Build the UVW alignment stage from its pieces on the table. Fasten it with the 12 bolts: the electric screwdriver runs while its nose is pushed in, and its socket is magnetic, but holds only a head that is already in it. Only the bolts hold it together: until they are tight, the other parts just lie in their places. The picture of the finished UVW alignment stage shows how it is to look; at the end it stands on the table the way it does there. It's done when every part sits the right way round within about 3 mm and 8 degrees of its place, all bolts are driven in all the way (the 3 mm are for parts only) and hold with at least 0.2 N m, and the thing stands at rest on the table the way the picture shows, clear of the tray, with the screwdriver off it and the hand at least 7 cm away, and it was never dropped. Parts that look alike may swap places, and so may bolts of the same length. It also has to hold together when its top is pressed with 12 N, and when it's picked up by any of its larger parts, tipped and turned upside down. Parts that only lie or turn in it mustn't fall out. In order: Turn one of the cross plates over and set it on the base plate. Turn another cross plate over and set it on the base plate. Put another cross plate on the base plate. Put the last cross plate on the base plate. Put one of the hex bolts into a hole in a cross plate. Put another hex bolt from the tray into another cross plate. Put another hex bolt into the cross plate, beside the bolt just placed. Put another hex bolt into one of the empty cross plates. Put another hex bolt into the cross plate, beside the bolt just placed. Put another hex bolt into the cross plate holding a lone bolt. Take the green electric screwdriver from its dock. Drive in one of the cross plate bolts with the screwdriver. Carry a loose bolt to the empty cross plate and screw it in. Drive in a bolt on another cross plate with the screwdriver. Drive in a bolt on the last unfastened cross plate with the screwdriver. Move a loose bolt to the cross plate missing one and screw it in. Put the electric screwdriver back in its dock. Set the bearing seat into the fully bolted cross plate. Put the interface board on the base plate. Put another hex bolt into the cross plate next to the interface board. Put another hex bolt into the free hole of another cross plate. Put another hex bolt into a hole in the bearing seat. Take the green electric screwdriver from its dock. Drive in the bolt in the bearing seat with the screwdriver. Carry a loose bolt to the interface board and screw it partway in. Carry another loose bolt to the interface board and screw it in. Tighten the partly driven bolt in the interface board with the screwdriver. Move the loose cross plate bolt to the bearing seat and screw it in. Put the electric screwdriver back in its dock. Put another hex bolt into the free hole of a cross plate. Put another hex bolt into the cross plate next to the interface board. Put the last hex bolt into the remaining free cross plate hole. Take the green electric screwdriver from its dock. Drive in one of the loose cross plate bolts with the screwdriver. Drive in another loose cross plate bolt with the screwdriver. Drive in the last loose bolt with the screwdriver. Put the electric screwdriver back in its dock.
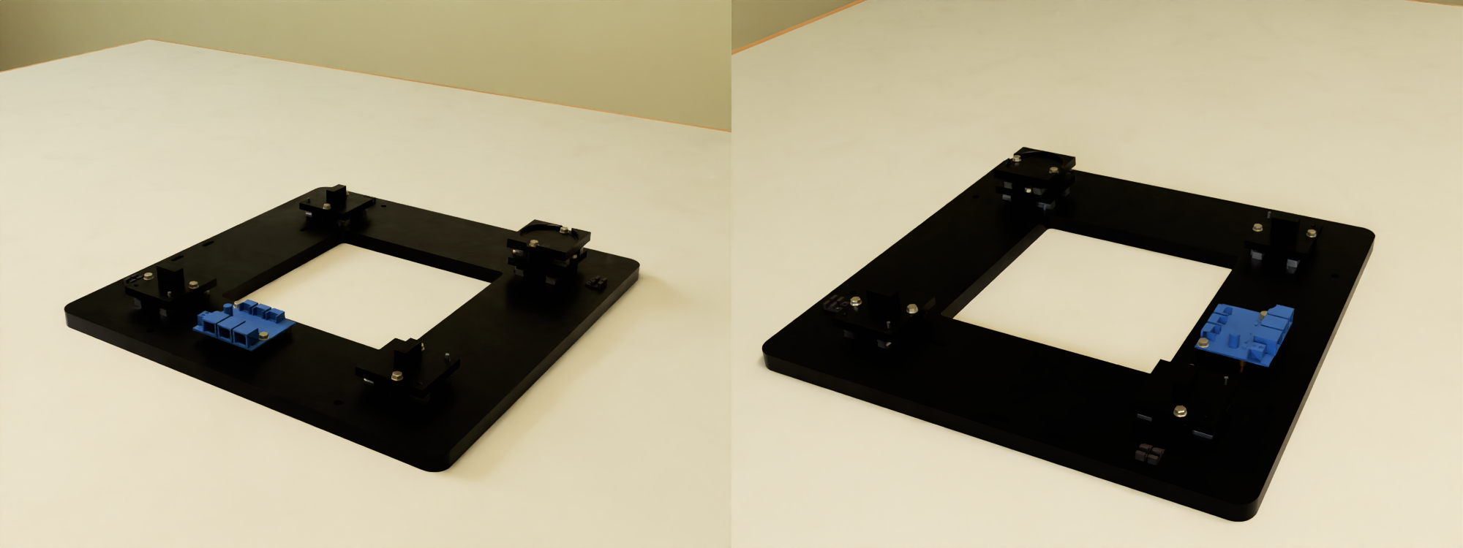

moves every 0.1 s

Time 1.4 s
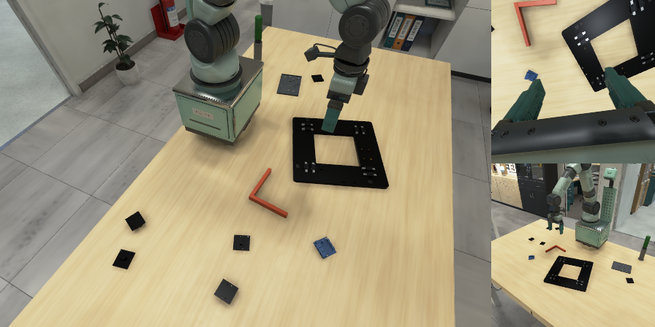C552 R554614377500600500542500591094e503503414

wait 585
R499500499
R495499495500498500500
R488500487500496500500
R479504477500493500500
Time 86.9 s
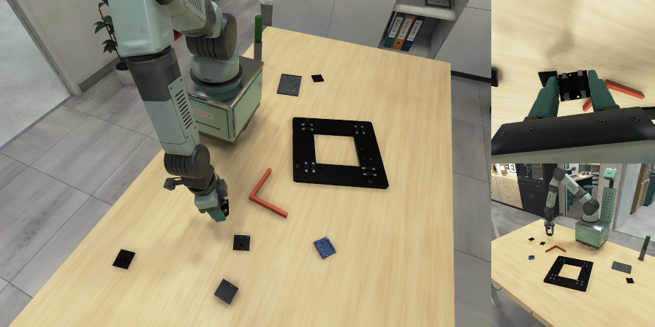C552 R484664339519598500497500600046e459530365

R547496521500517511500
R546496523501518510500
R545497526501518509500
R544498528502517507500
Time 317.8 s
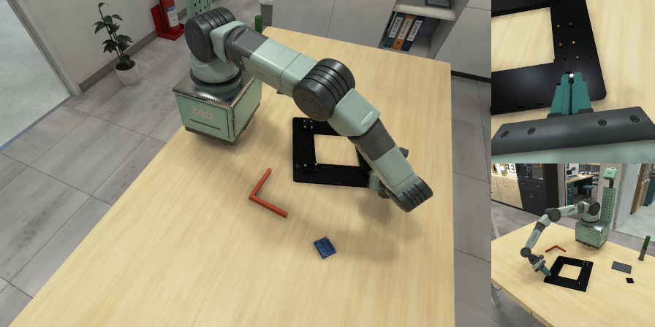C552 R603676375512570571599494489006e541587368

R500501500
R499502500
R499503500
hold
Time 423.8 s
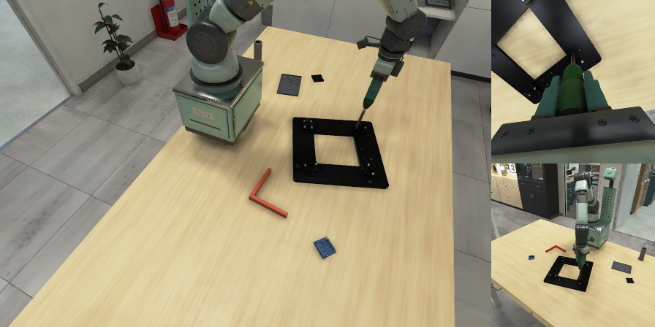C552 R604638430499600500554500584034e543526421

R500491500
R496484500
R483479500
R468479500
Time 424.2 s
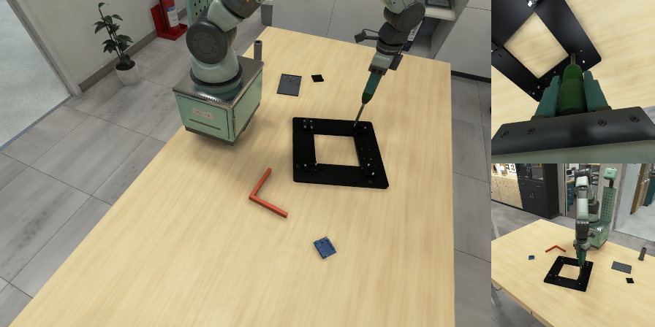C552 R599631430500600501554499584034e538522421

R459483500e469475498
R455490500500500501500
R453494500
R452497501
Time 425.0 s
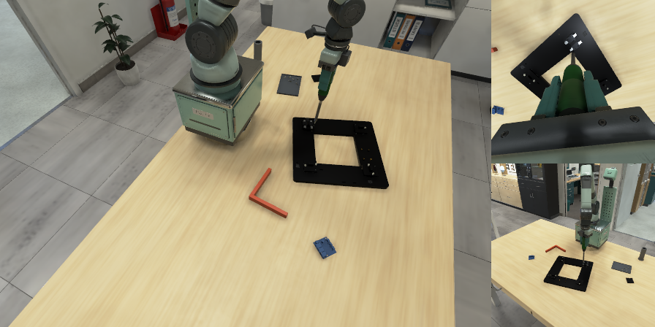C552 R562631431500600501554500584034e515506424

R485512500
R495510500
hold
hold
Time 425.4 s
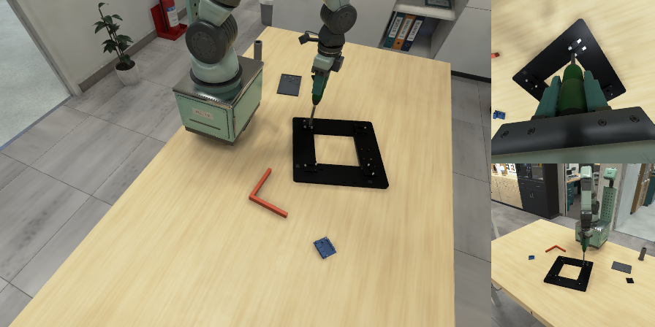C552 R559634431499600501554500584034e516507424

hold
hold
hold
hold
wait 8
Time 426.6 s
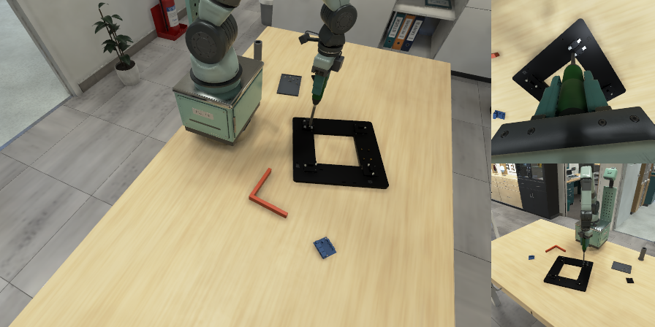C552 R559634431499600501554500584034e516507424

hold
hold
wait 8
R500500500
R501502499
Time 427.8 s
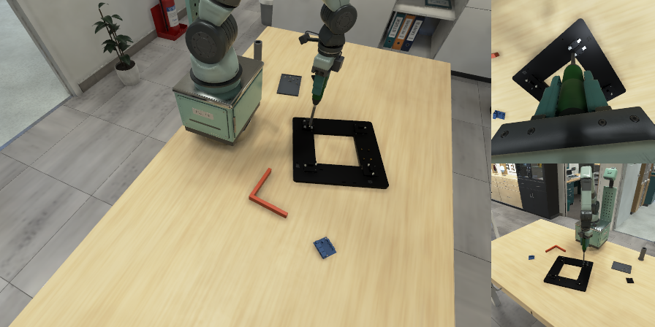C552 R559634431499600501554500584034e516507424

R501503499
R501503500
R500502500
R500502500
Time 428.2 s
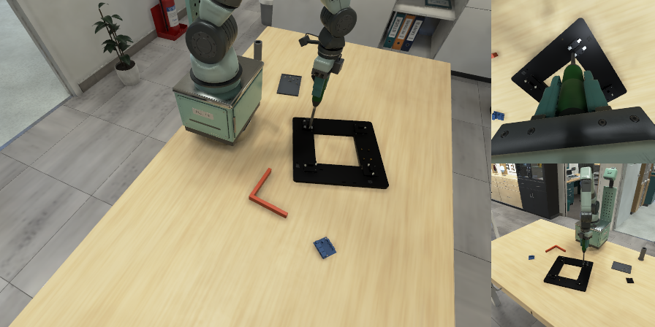C552 R559636431499600501554500584034e518508423

R500502500
R499502500
hold
hold
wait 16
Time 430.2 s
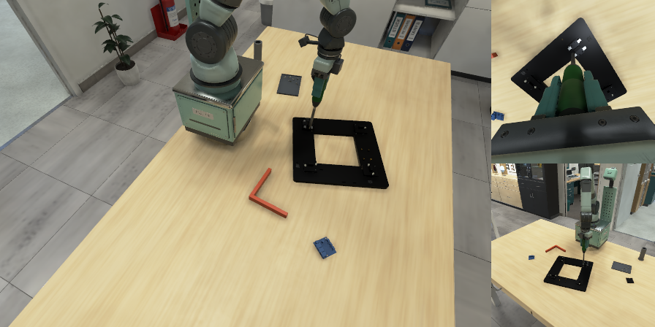C552 R559636431500600501554500584034e518508424

R500499500
R500497499
R499497499
hold
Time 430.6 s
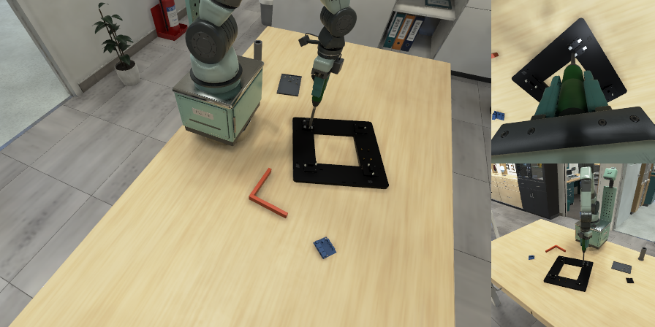C552 R559636431499600501554500584034e517507423

R499500500
R500502500
R500502500
R500502500
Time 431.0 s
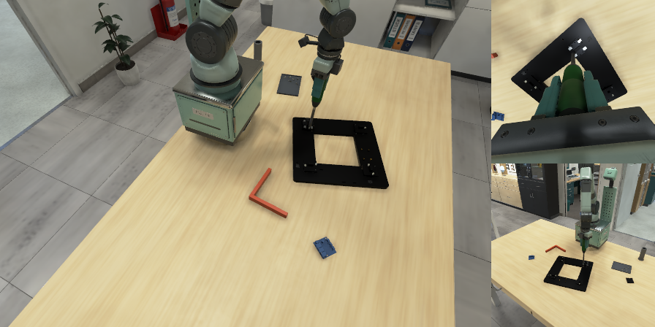C552 R559636431500600501554500584034e518508423

hold
hold
hold
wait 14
R500500500
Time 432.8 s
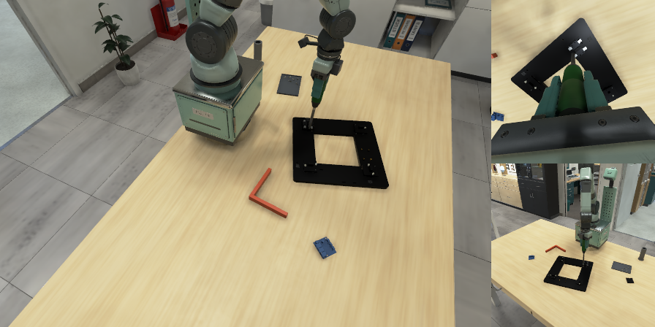C552 R559637431500600501554500584034e518508423

R500501500
R500502500
R500503500
R500503501
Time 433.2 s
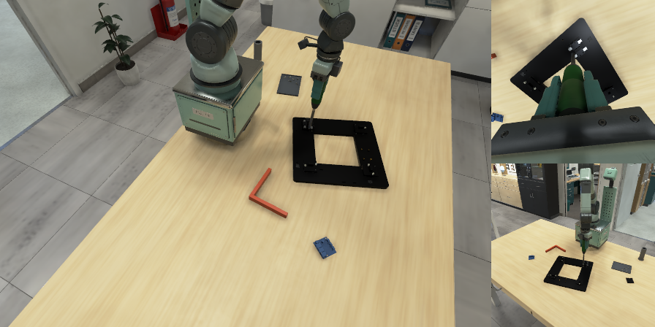C552 R559638431500600501554500584034e520508423

R500503501
R500505500
R500506500
hold
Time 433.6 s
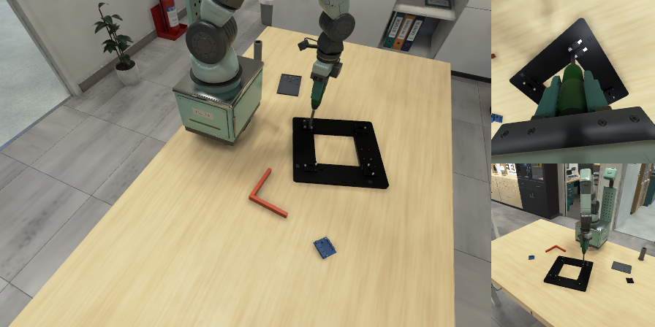C552 R559639431499600501554500584034e521509423

hold
hold
R499504500
hold
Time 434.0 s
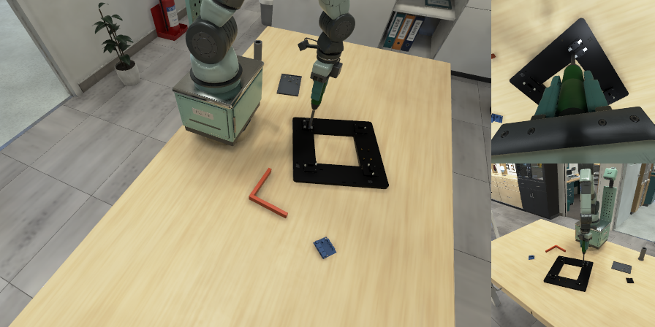C552 R559639431499600501554500584034e521509423

hold
hold
hold
R500504500
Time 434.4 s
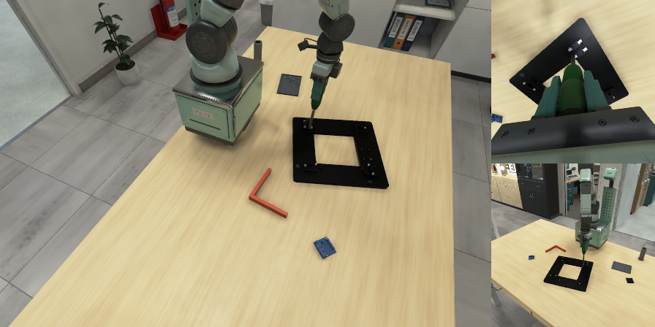C552 R559639431499600501554500584034e521509423

hold
hold
hold
hold
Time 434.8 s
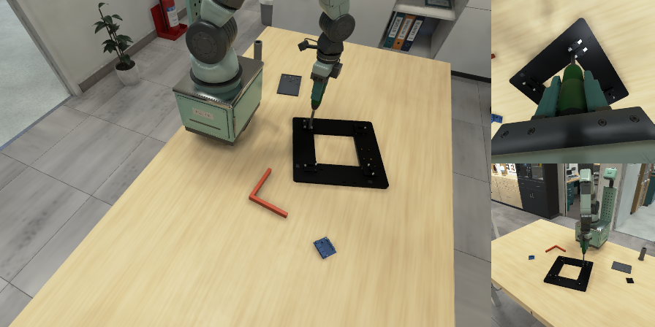C552 R559639431499600501554500584034e521509423

hold
R499504500
hold
hold
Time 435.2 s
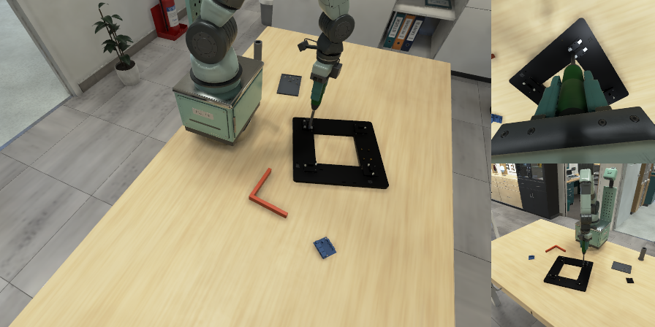C552 R559640431499600501554500584034e521509423

hold
hold
R500504500
hold
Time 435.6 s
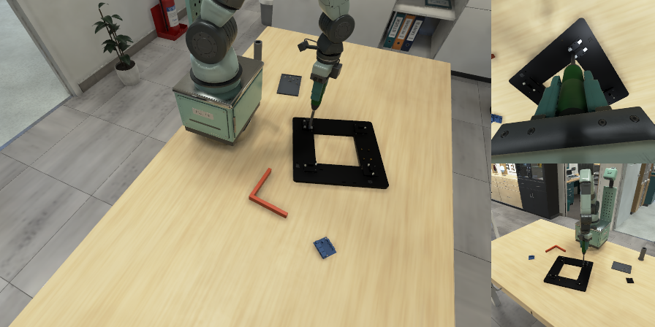C552 R559640431499600501554500584034e521509423

hold
hold
hold
R500504500
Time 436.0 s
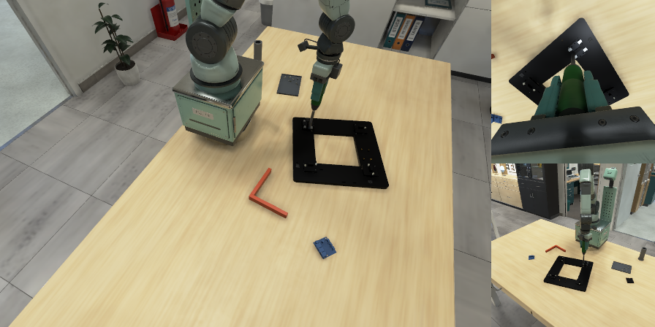C552 R559640431499600501554500584034e521510423

hold
hold
hold
R499504500
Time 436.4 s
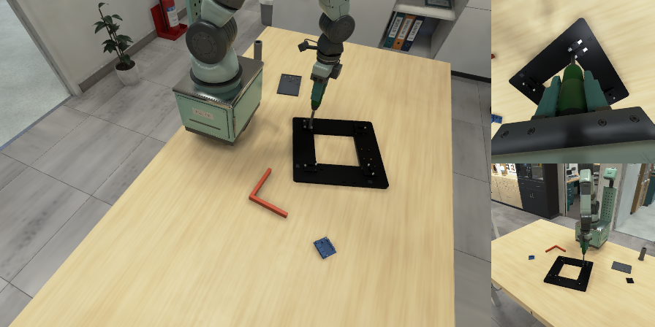C552 R559640431499600501554500584034e522510423

hold
hold
hold
hold
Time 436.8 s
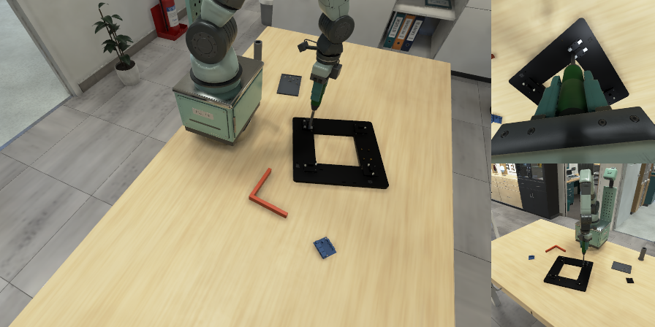C552 R559640431499600501554500584034e522510423

hold
hold
hold
hold
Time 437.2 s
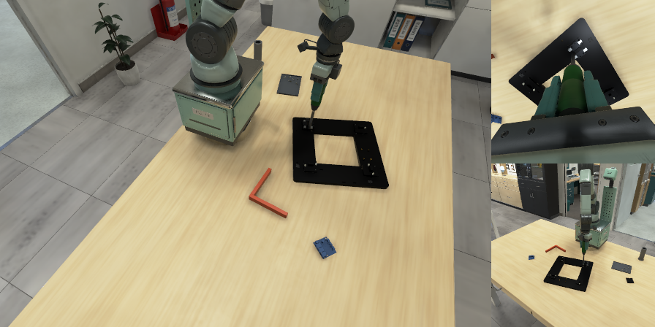C552 R559640431499600501554500584034e522510423

hold
hold
hold
hold
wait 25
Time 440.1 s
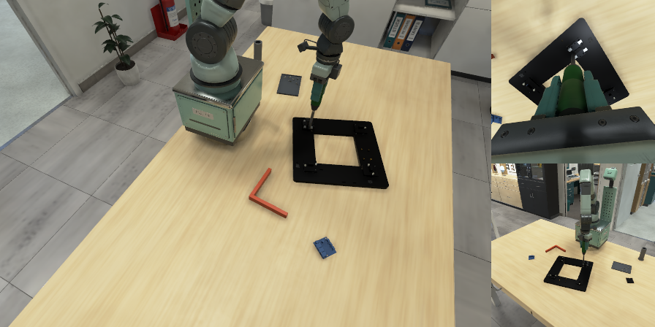C552 R559640431499600501554500584034e522510423

hold
hold
hold
hold
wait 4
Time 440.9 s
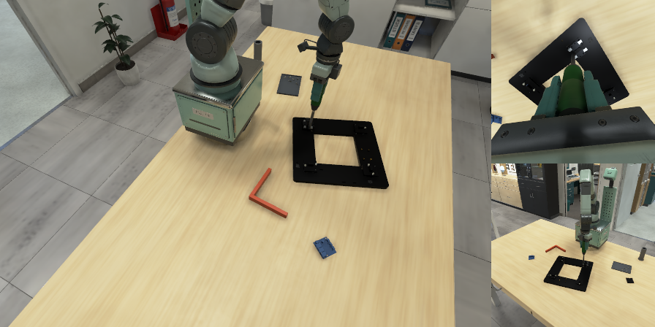C552 R559640431499600501554500584034e522510423

hold
hold
hold
hold
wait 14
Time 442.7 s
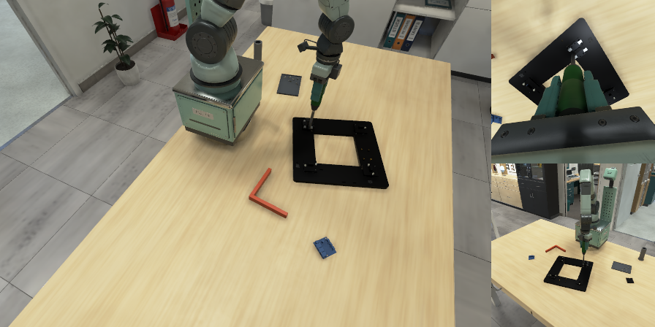C552 R559640431499600501554500584034e522510423

hold
hold
hold
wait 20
R500501501
